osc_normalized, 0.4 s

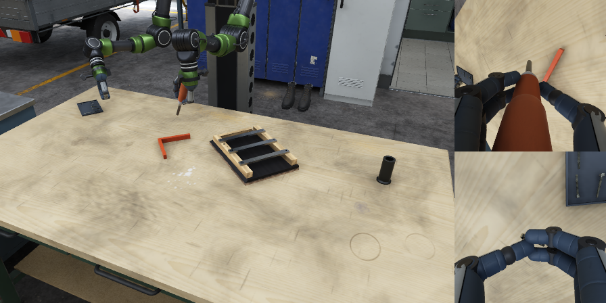R 555 -328 80, 12 18 -98, -67 -71 -22, 0, tips 0 -5 128, 12 3 130, -12 4 130. L 626 109 190, -26 -43 -87, 47 73 -50, 19, tips 0 17 144, 12 -20 146, -12 -19 146. Base. Camera 1759 776 764, -78 -33 -53, -39 92 0

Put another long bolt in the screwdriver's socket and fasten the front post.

[-0.026, 0.303, 0.053, 0.005, -0.156, 0.385, 1.00, 0.000, 0.000, 0.000, 0.000, 0.000, 0.000, 0.000, 0.000, 0.000, -0.074, -0.498, -0.019, -0.285, 0.189, -0.004, 0.93, 0.000, 0.000, 0.000, 0.000, 0.000, 0.000, 0.000, 0.000, 0.000, 0.000, 0.000, 0.000]
